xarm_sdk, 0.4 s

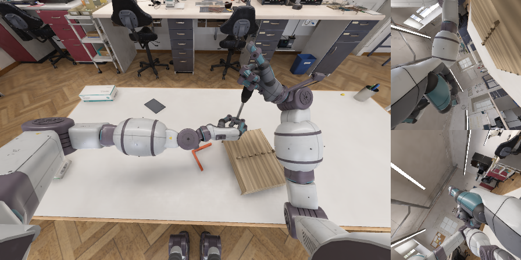R 505 -123 495, -59 76 28, 81 57 17, 0, tips 86 116 98, 31 45 89, 7 37 75. L 556 -181 275, 84 -54 -1, 53 84 -14, 0, tips 24 -49 133, 28 -65 135, 9 -55 79. Base. Camera 165 2 715, 59 1 -81, 2 -100 0
right.set_servo_cartesian([505.1, -122.8, 495.2, 31.1, -71.1, -84.6])
right.set_gripper_position(0)
right.move_thumb(86.2, 116.2, 98.0)
right.move_index(31.1, 45.1, 89.4)
right.move_middle(6.9, 37.0, 74.8)
left.set_servo_cartesian([555.8, -181.0, 274.8, -95.6, 81.7, -128.0])
left.set_gripper_position(0)
left.move_thumb(24.3, -49.4, 133.1)
left.move_index(28.2, -64.6, 135.0)
left.move_middle(8.5, -55.3, 79.1)
base.move(0.0, 0.0, 0.0)

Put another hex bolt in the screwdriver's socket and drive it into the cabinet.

right.set_servo_cartesian([505.0, -122.8, 495.4, 31.6, -71.4, -85.2])
right.move_thumb(83.0, 118.4, 98.7)
right.move_index(32.0, 46.3, 83.7)
right.move_middle(7.7, 41.0, 72.5)
left.set_servo_cartesian([555.3, -179.5, 270.7, -138.4, 81.2, -170.5])
left.move_thumb(25.2, -52.6, 131.5)
left.move_index(28.2, -62.0, 133.4)
left.move_middle(8.4, -55.3, 79.9)
base.move(0.0, -0.2, 0.0)
